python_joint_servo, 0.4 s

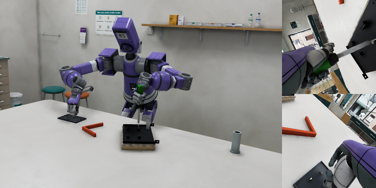R joints 104 50 -78 106 43 -59 52, 609 -155 792, 11 2 -99, 97 20 11, 3, tips 17 34 107, 18 60 108, 6 43 74, -10 40 66. L joints 109 54 -72 103 17 -63 -10, 695 309 946, 59 73 -35, -75 65 9, 0, tips 64 -96 79, 21 -31 72, 5 -29 61, -11 -25 58. Torso joints 293. Base. Camera 2004 725 1324, -92 -31 -23, -33 94 4
right.servo_j([1.810, 0.870, -1.361, 1.842, 0.757, -1.035, 0.905])
right.gripper.move(0.003)
right.move_thumb(0.017, 0.034, 0.107)
right.move_index(0.018, 0.060, 0.108)
right.move_middle(0.006, 0.043, 0.074)
right.move_ring(-0.010, 0.040, 0.066)
left.servo_j([1.896, 0.942, -1.264, 1.795, 0.302, -1.101, -0.169])
left.gripper.move(0.000)
left.move_thumb(0.064, -0.096, 0.079)
left.move_index(0.021, -0.031, 0.072)
left.move_middle(0.005, -0.029, 0.061)
left.move_ring(-0.011, -0.025, 0.058)
torso.move(0.293)
base.move(0.000, 0.000, 0.000)

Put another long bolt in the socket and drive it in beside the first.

right.move_index(0.018, 0.061, 0.108)
right.move_middle(0.006, 0.043, 0.075)
left.servo_j([1.881, 0.943, -1.265, 1.795, 0.291, -1.094, -0.158])
left.move_thumb(0.065, -0.095, 0.080)
left.move_index(0.021, -0.031, 0.067)
left.move_middle(0.005, -0.032, 0.059)
left.move_ring(-0.011, -0.030, 0.053)
